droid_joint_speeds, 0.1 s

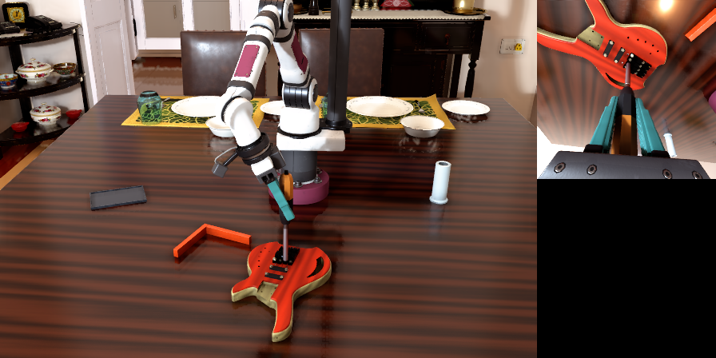R joints 16 35 93 2 79 -151, 400 -21 915, -8 42 -91, -98 -18 0, 27. Camera 1430 4 1467, -90 -6 -42, -6 100 -1

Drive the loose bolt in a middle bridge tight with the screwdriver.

[0.00, 0.00, 0.00, 0.00, 0.00, 0.00, 0.78]
